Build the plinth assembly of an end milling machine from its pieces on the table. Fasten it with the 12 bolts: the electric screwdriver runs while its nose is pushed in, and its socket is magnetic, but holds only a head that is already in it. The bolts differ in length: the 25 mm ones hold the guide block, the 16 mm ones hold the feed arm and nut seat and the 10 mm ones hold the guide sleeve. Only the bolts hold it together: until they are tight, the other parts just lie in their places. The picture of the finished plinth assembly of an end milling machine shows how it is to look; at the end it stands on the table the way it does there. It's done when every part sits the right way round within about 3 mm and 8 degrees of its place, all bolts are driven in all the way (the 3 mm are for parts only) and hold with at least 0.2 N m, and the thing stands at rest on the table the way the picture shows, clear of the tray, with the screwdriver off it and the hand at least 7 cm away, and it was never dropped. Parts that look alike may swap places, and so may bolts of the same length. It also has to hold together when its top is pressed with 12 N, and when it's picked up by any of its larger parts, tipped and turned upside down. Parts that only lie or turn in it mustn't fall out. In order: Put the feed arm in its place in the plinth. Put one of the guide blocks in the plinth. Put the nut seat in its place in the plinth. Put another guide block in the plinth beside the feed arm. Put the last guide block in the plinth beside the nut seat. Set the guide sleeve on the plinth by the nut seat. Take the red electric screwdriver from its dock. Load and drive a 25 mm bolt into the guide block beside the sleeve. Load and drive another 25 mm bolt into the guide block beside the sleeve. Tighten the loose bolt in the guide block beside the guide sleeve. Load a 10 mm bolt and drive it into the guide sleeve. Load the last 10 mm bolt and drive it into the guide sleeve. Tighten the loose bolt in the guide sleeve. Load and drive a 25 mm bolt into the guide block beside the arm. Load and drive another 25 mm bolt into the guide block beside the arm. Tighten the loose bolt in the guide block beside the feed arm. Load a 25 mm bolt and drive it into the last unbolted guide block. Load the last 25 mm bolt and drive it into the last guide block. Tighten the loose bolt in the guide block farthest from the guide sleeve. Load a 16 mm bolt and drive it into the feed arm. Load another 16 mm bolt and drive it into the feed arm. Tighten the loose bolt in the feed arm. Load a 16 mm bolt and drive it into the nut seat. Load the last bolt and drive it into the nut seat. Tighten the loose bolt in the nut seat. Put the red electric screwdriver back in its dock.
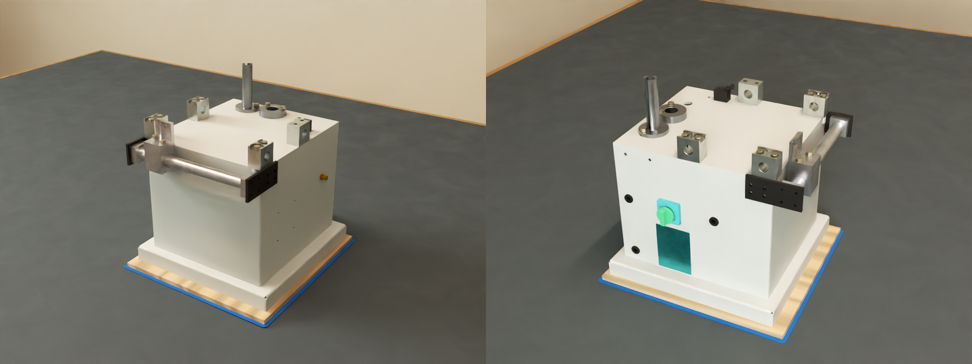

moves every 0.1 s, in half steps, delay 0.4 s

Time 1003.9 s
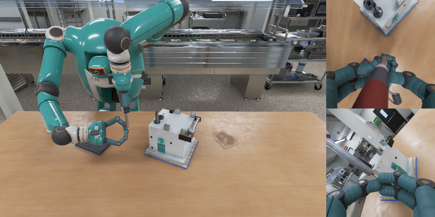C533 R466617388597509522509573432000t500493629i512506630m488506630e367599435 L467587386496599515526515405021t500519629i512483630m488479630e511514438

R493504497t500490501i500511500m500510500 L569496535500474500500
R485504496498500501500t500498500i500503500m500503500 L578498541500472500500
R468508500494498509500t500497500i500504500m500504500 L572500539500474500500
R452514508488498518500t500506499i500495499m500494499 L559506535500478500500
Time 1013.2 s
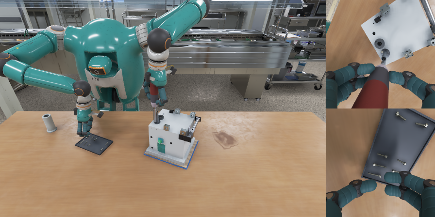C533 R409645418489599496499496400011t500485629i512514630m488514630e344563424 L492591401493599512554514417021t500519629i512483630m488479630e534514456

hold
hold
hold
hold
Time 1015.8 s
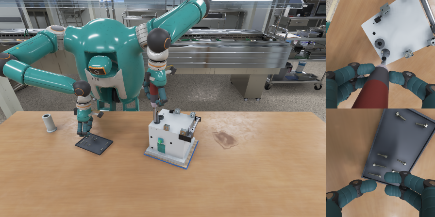C533 R409645418489599496499496400011t500485629i512514630m488514630e344563424 L492591401493599512554514417021t500519629i512483630m488479630e534514456

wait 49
R501504502498496501500 L500502500
R504510502497490502500 L500504500
R507520500495482503500t500502500i500499500m500499500 L500506500
R510528501494476506500t500504499i500498499m500498499 L500508500
R508530502496478505500t500505498i500497498m500497498 L500508500
R504526499497488502500 L500508500
R502520499498494501500t500498501i500500501m500500501 L498510501
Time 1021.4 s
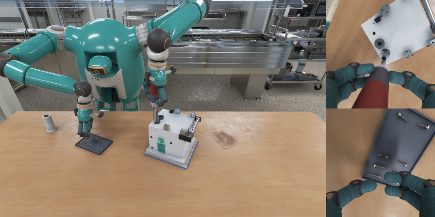C533 R409646418489599495503495400011t500485629i512514630m488514630e345564424 L492591401493599512554514417021t500519629i512483630m488479630e534514456

R500512500t500497502
R500506500
hold
hold
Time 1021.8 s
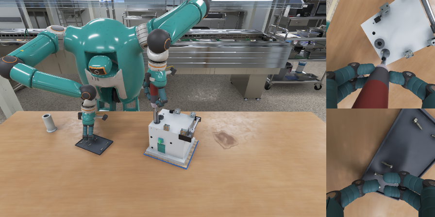C533 R411652418487599490517492402005t500490628i512511629m488511629e349566423 L492592401493599512554514417021t500519628i512483630m488479630e534514455

hold
L501506502
hold
hold
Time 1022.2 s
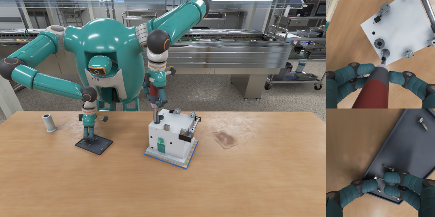C533 R411654418486599490518492402008t500487629i512512631m488512631e349567424 L492592401493599512554514417021t500519628i512483630m488479629e534515455

hold
hold
R500502500 L500506500
hold
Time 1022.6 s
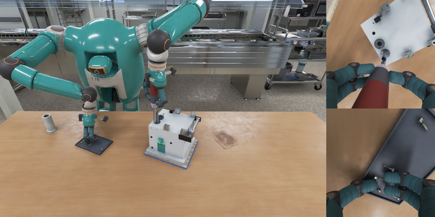C533 R411654418486599490518492402008t500487629i512512631m488512631e349567424 L492592401493599512554514417021t500519628i512483630m488479629e534515455

Rt500505500i500495500m500495500
hold
R502502499t500505500i500495500m500495500
Rt500504500i500495500m500495500
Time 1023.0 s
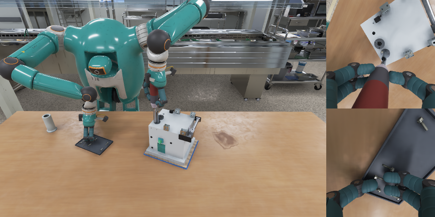C533 R411654418486599490518492402008t500487629i512512631m488512631e349568424 L492592401493599512554514417021t500519628i512483630m488479629e534515455

Rt500502500i500499500m500499500
Rt500501499i500498499m500498499
Rt500502499i500498499m500498499
hold
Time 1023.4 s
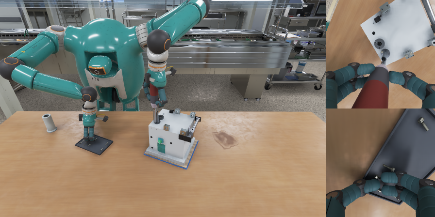C533 R411654418486599490518492402000t500492629i512507631m488507631e349568424 L492592401493599512554514417021t500519628i512483630m488479629e534515455

hold
hold
hold
hold
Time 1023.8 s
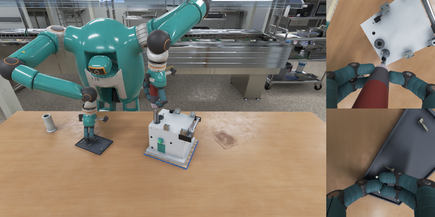C533 R411654418486599490518492402000t500494629i512505630m488505630e349568424 L492592401493599512554514417021t500519628i512483630m488479629e534515455

hold
hold
hold
hold
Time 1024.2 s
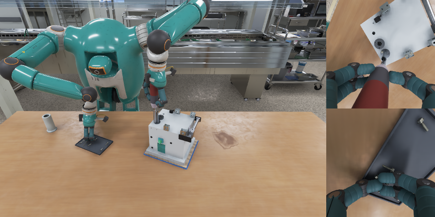C533 R411654418486599490518492402000t500494629i512505630m488505630e349568424 L492592401493599512554514417021t500519628i512483630m488479629e534515455

R500496500t500501499 L500508500
R499488498 L501510502
R499476498
R498468501 L500510500
R500470500i500499500
R500480500
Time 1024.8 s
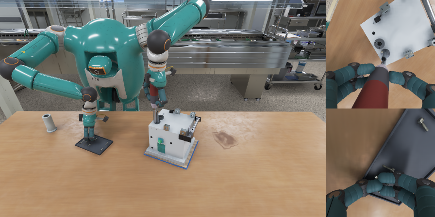C533 R411653418486599490518492402000t500494629i512504630m488505630e349567423 L492592401493599512554514417021t500519628i512483630m488479629e534515455

R500490500 L501508502
Rm500498499
L501508502
L501510502
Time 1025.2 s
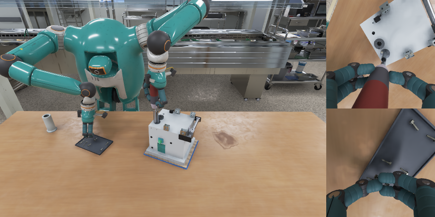C533 R411647418487599489518492402000t500494629i512504630m488505630e348563423 L492593401493599512554514417021t500519628i512483630m488479629e534515455

hold
hold
hold
L500508500
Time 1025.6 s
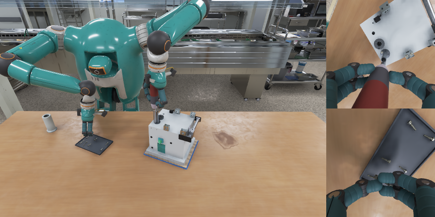C533 R410646418486599490518492402000t500494629i512504630m488504630e348563423 L492593401493599512554514417021t500519628i512483630m488479629e534515455

hold
hold
hold
L501508502
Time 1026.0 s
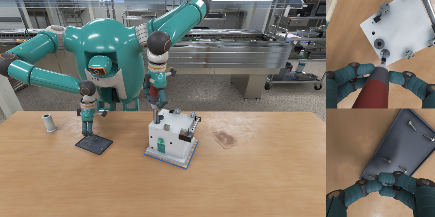C533 R411646418486599490518492402000t500494629i512504630m488504630e348563423 L492593401493599512554514417021t500519628i512483630m488479629e534515455

hold
L501510502
hold
hold
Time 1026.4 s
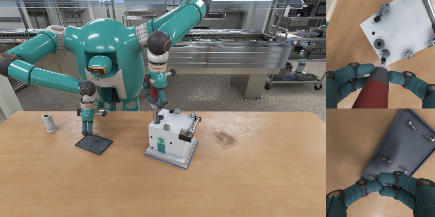C533 R411646418486599490518492402000t500494629i512504630m488504630e348563423 L492593401493599512554514417022t500520628i512483630m488479629e534515455

hold
hold
hold
hold
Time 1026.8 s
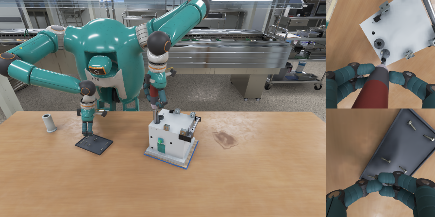C533 R411646418486599490518492402000t500494629i512504630m488504630e348563423 L492593401493599512554514417022t500520628i512483630m488479629e534515455

hold
hold
hold
hold
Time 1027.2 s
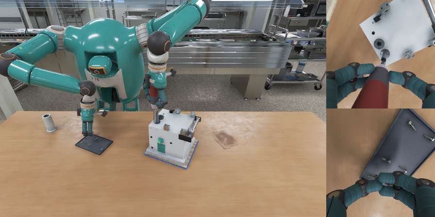C533 R411646418486599490518492402000t500494629i512504630m488504630e348563423 L492593401493599512554514417022t500520628i512483630m488479629e534515455

hold
hold
hold
hold
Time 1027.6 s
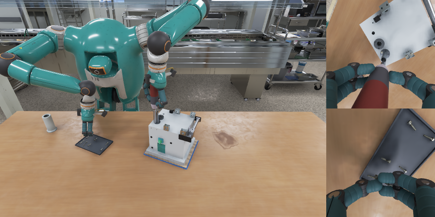C533 R411646418486599490518492402000t500494629i512504630m488504630e348563423 L492593401493599512554514417022t500520628i512483630m488479629e534515455

hold
hold
hold
hold
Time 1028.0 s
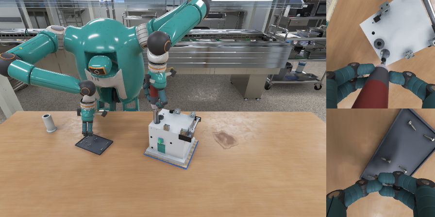C533 R411646418486599490518492402000t500494629i512504630m488504630e348563423 L492593401493599512554514417022t500520628i512483630m488479629e534515455

hold
hold
hold
hold
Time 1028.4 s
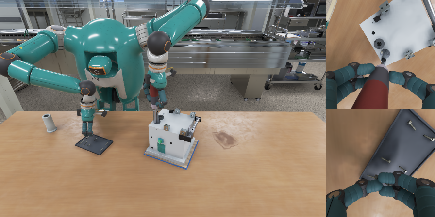C533 R411646418486599490518492402000t500494629i512504630m488504630e348563423 L492593401493599512554514417022t500520628i512483630m488479629e534515455

hold
hold
hold
hold
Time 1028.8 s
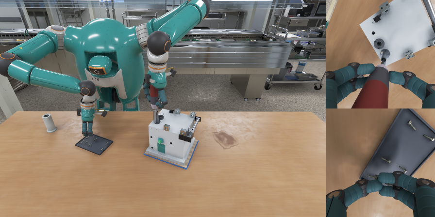C533 R411646418486599490518492402000t500494629i512504630m488504630e348563423 L492593401493599512554514417022t500520628i512483630m488479629e534515455

hold
Lm500510495
hold
hold
